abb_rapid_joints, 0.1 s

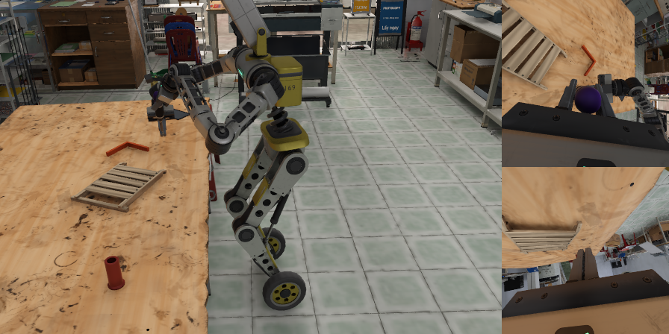R joints 58 41 -68 99 -77 54 -48, 445 -21 890, 0 79 -61, -100 0 0, 2. L joints 62 41 -40 122 72 -83 59, 458 81 1059, 46 -55 -69, -26 -83 49, 32. Torso joints 375. Base. Camera 433 1784 1664, -17 -87 -47, -98 20 -2
T_ROB_R: MoveAbsJ [58.4,41.0,-68.5,98.9,-76.7,53.5,-48.4], vmax, fine, tool0;
T_ROB_R: g_MoveTo 1.8;
T_ROB_L: MoveAbsJ [62.1,40.9,-39.5,121.6,72.0,-82.8,59.0], vmax, fine, tool0;
T_ROB_L: g_MoveTo 31.5;
Set_torso [374.9];
Set_base [0.0,0.0,0.0];

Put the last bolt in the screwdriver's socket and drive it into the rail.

T_ROB_R: MoveAbsJ [58.4,41.1,-68.4,99.0,-76.6,53.6,-48.5], vmax, fine, tool0;
T_ROB_R: g_MoveTo 2.8;
T_ROB_L: MoveAbsJ [62.1,40.9,-39.4,121.7,72.1,-82.7,59.0], vmax, fine, tool0;
T_ROB_L: g_MoveTo 0.3;
